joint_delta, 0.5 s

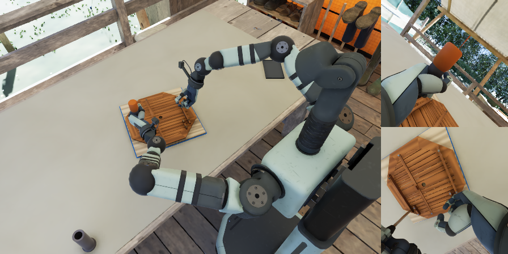R joints 122 6 51 75 26 -40 97, 571 78 141, 11 91 -40, 0 -40 -92, 6, tips 15 26 91, 15 53 92, 5 37 62, -8 34 55. L joints 111 43 27 101 -47 43 8, 655 204 172, 69 -73 6, -73 -69 -2, 0, tips 30 -53 86, 17 -31 58, 4 -30 57, -8 -28 51. Torso joints 583. Base. Camera -74 531 994, 48 -39 -79, -66 -75 -4

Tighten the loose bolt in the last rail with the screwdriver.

R499499500497500498500501t500500500i500500500m500500500r500500500 L487497499491486498498501t499498499i500492489m500490491r499490494 B500500500
